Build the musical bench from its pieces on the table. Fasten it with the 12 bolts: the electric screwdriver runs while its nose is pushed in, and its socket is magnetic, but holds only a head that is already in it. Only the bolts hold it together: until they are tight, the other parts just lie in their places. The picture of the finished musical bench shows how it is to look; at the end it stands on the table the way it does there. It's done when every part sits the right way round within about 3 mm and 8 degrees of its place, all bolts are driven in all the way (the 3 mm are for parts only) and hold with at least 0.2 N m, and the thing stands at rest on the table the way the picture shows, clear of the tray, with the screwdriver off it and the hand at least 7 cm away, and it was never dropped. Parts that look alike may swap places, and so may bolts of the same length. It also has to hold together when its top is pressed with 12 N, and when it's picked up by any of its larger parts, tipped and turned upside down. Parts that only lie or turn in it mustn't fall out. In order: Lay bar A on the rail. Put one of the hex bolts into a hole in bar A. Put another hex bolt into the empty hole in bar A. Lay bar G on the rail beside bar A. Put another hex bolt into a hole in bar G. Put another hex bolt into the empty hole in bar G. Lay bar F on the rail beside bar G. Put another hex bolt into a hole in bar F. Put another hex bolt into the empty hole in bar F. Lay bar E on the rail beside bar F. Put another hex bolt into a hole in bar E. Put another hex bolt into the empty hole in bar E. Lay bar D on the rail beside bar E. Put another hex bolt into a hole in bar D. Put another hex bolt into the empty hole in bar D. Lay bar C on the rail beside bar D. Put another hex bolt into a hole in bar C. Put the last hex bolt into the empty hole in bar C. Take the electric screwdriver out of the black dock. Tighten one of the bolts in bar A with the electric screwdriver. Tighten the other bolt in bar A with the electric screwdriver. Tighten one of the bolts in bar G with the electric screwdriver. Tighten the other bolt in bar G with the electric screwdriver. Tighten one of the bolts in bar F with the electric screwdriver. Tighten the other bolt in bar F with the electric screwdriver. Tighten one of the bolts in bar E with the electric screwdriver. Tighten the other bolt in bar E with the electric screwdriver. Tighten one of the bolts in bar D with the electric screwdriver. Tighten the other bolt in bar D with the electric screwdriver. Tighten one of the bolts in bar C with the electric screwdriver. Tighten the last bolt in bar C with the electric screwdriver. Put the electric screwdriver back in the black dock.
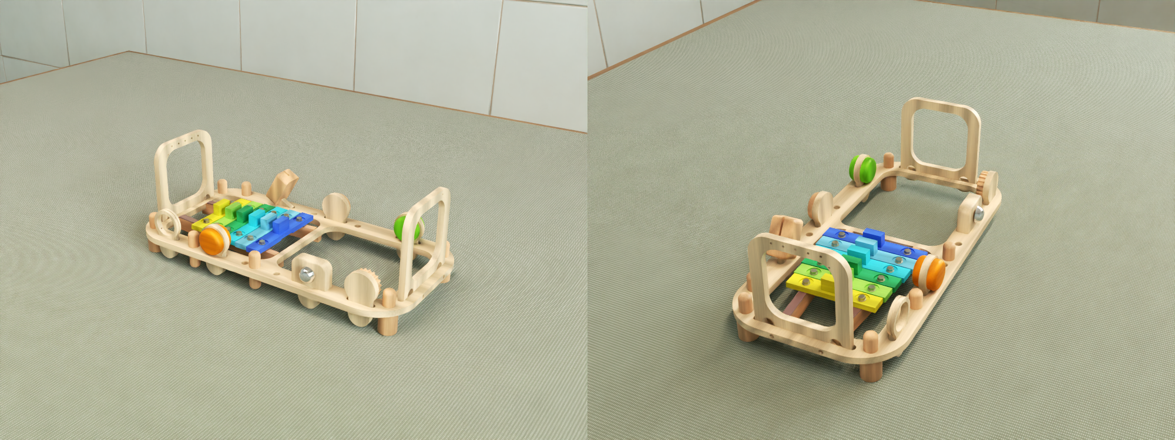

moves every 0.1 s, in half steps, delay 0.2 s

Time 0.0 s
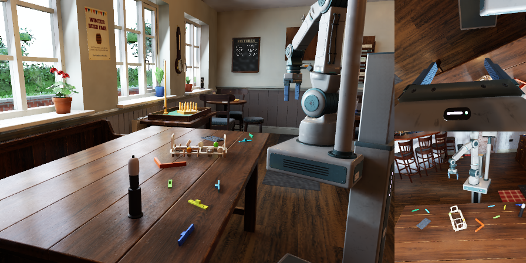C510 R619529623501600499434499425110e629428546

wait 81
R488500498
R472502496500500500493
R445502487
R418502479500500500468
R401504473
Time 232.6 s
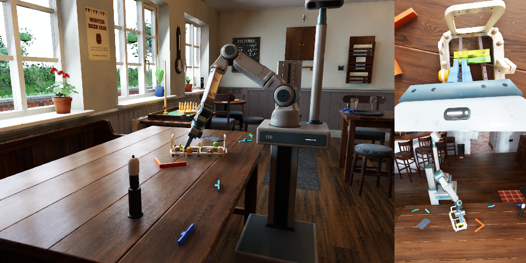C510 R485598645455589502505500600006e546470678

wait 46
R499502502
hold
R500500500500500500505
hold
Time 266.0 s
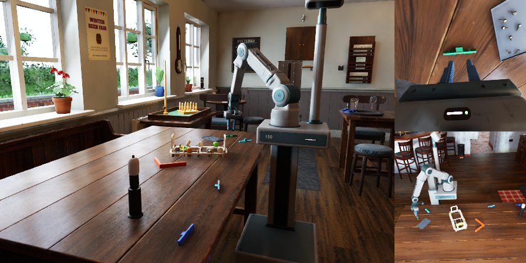C510 R560594766495598519403500477029e577463705

R501512492521500506500
R505514493529500507500
R505514491536500507500
R503514493538500508500
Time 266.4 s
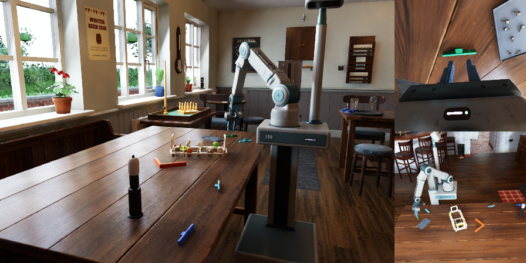C510 R560595765492595530403499477029e578462705

R502514494539500509500
R501514496539500509500
R501514496537500510500
R501516496535500509500
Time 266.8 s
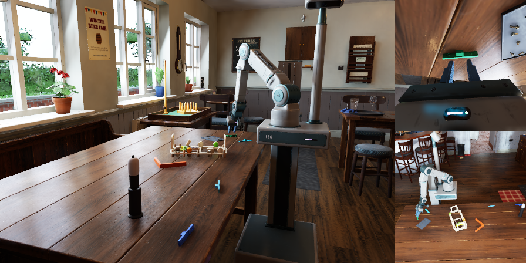C510 R561599764486581557403500477029e577465707

R501516496531500508500
R501514496526500506500
R501510498516500504500
R500506500510500502500
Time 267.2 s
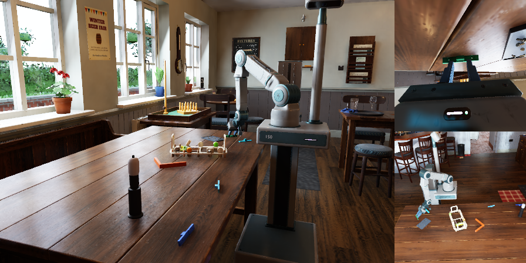C510 R561602763482565574403499476029e572475712

R500504500
R498506499502500501500
R500508500
R502508501
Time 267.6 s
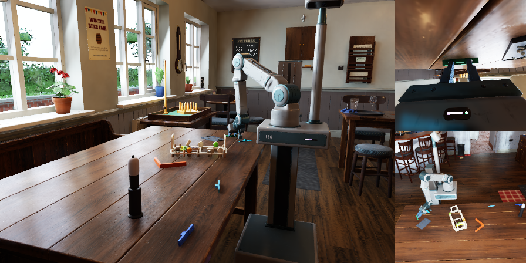C510 R561603763481561577403500476029e570479713

hold
R501504498
R501502498500500500496
hold
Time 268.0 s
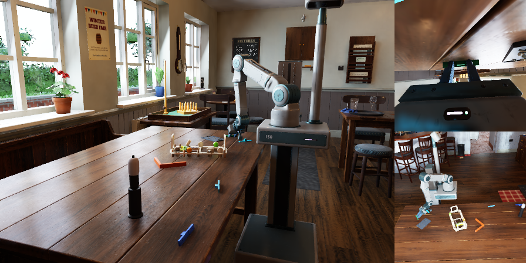C510 R561604763481561577403499476029e570480713

R498502499500500500496
hold
R498502499500500500496
R498502499
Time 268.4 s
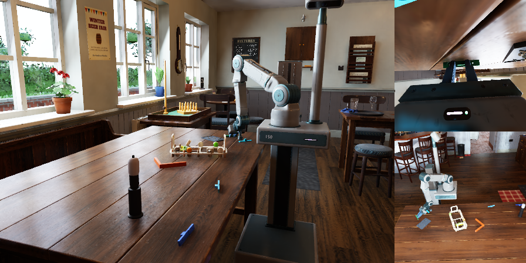C510 R562604763481561577403500477020e569480713

R500502500498500499496
hold
hold
hold
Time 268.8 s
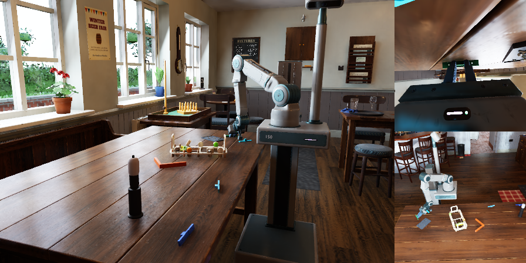C510 R561604763481561577403500477017e569480713

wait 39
Re483504489
Re452508469
R500502500500500500500e433514453
Re428518447
Re429522445
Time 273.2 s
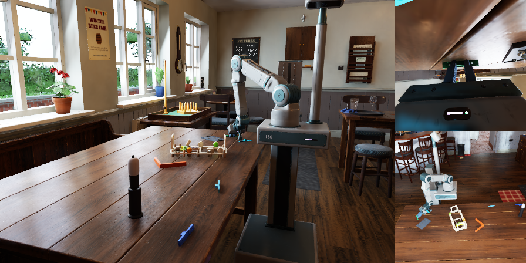C510 R561604763481561577403499476017e565480710

Re432528444
Re433532440
Re436538439
Re440544438
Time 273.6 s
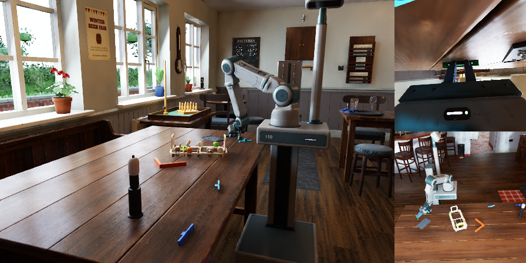C510 R561604763481561577403499476017e547487696

Re443548437
Re448554435
Re452558436
Re456564436
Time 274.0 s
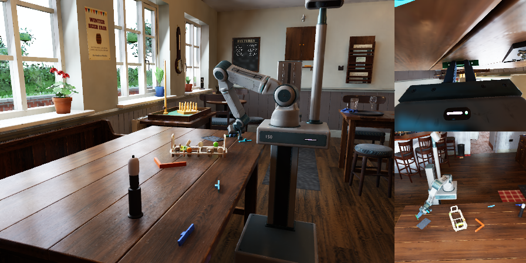C510 R561604763481561577403499476017e538493686

Re461568435
Re467572436
Re473576438
Re479580438
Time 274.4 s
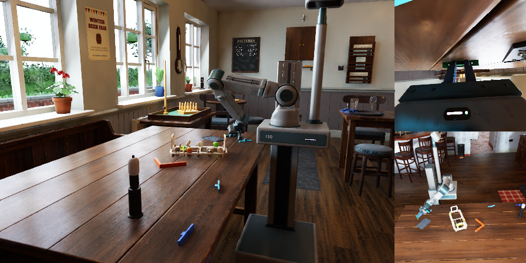C510 R561604763481561577403499476017e528506673

Re484584440
Re491588441
Re497588445
R500500500e502584449
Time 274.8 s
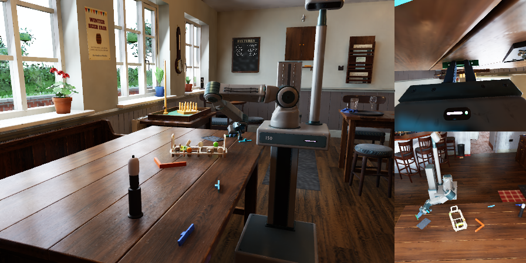C510 R562604763481561577403500477017e523527657

R499486497e502542467
R498468495500504500500
R488442480498514499500e491420469
R477430461492524499500
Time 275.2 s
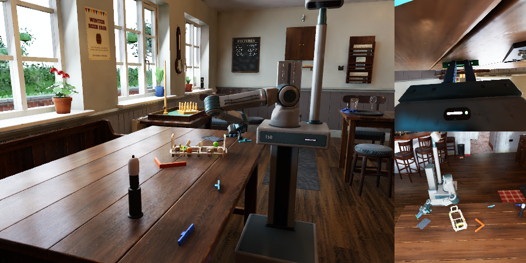C510 R561603763481561577403500477017e524537650

R464438443484532498500e503342441
R457456438479534498500
R457470438475532499500e542318491
R464480443471530502500
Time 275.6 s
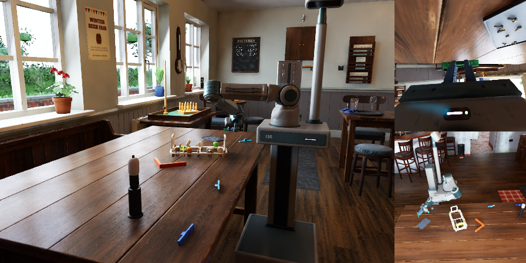C510 R557591756493566575400499492017e523514641

R471486448471528502500
R470488450471526504500
R468488455470524506500e623358637
R468486462469524509500
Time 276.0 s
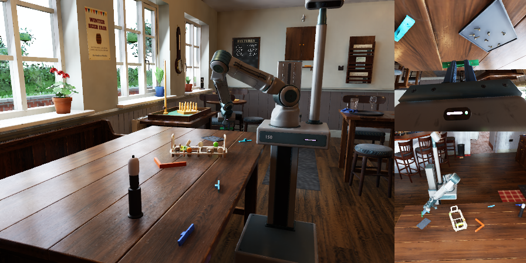C510 R550586743508579561401499514017e535476645

R467484464468526511500
R466488448462532515500
R462490438456538519500
R460488437454542525500
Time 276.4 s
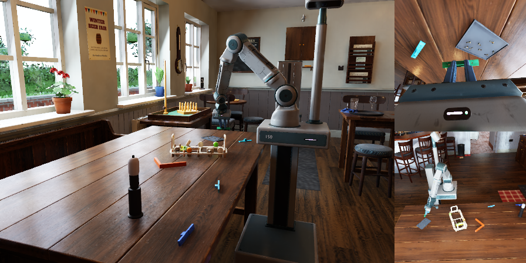C510 R544584734513590541405499533017e558454671

R457488438454542530500
R457490438457542533500
R455492438461544534500
R453494433465548536500
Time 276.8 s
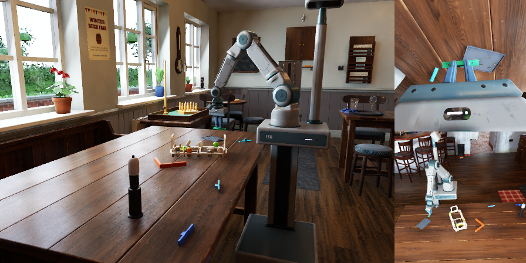C510 R534582719502600505422499562017e576450688

R452494424471550536500e551502539
R450496419475550537500
R451500417479550539500
R450504412483550538500
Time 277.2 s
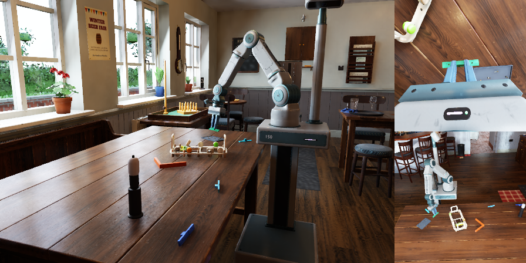C510 R526581706479597487444499583017e583450694

R448504407488550536500
R445500404493548529500e486546542
R441500402498542523500
R439504402499534515500
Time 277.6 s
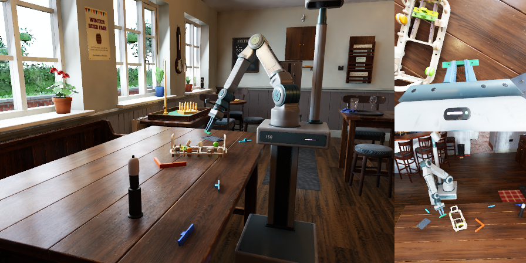C510 R515581688450586489477500597017e591455705

R441510409500526506500
R443512416501514503500
R447516422
R458520437
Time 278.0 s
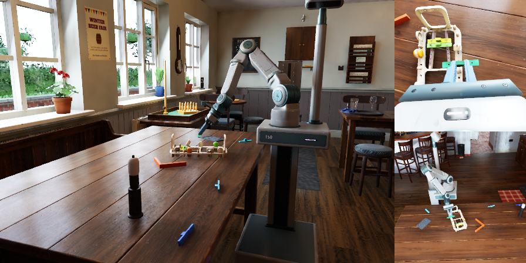C510 R502582668439579502503500600017e575462703

R469524454
R480522473
R491518486
R497510497
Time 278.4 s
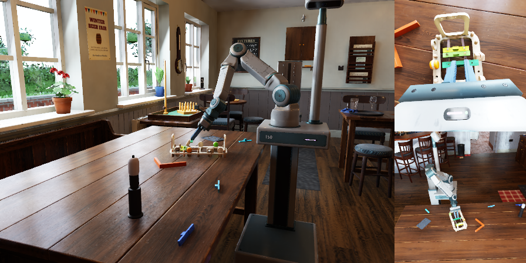C510 R492587653439579504505499600017e558469695

hold
hold
hold
hold
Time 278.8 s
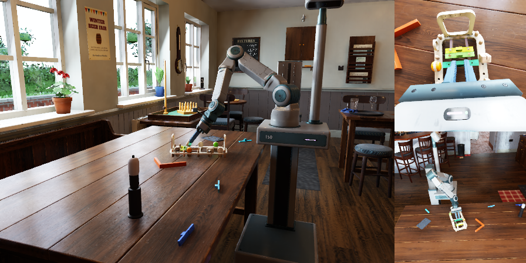C510 R492589652439579504505499600017e557471695

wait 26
R500502500
R498506499
R496510499
R494516500
R493520502
R490520503
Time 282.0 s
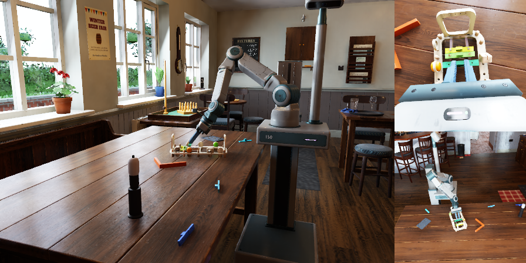C510 R491591652439579503505499600017e556473696

R493518502
R496512500
R498506499
R496504500
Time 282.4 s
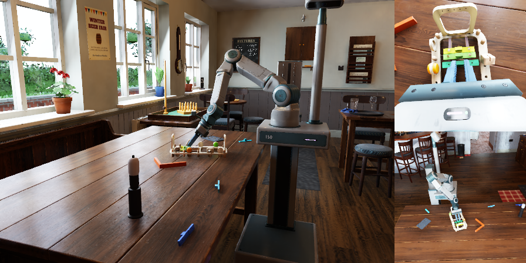C510 R490594653439579504505499600017e554476696

R494506500
R496506500
R496504499
R498504499
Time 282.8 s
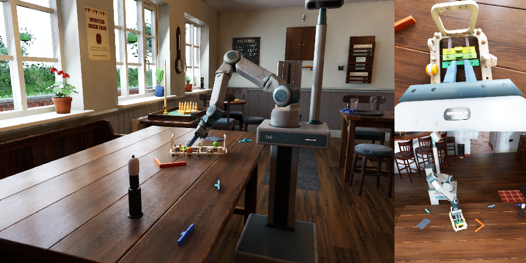C510 R488596652439579503505499600017e553478697

R498506499
hold
hold
hold
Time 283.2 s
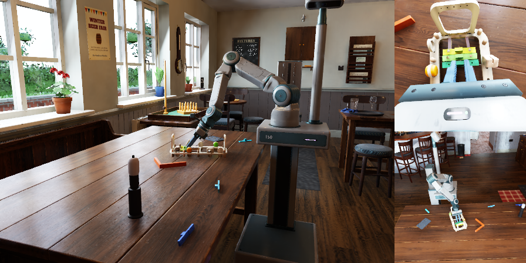C510 R488597652439579504505499600017e552479697

hold
hold
hold
hold
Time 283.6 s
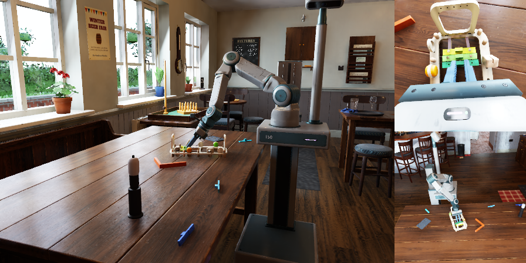C510 R488597652439579504505499600017e552479697

hold
hold
hold
hold
hold
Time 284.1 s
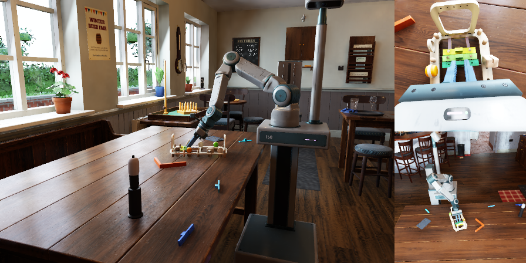C510 R488597652439579504505499600017e552479697

hold
hold
hold
hold
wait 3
